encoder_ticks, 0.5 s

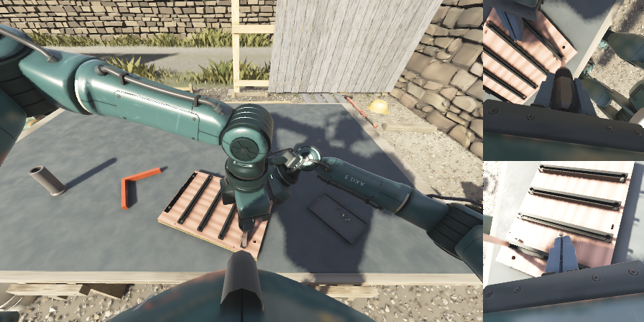R joints 52 37 -66 98 -87 62 -52, 431 -24 56, -10 69 -72, 99 14 0, 2. L joints 107 14 -101 117 102 -76 22, 310 -9 168, 1 0 -100, -98 -20 -1, 30. Torso joints 338. Base. Head 0 43. Camera 112 0 511, 73 0 -68, 0 -100 0
2643,2465,1293,3160,1063,2759,1462,2,3270,2205,901,3381,3212,1179,2299,30,338,0,0,2048,2049,2536

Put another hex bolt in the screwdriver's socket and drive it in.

2614,2445,1285,3123,1059,2733,1428,0,3265,2207,897,3380,3211,1183,2295,0,338,0,0,2048,2048,2536
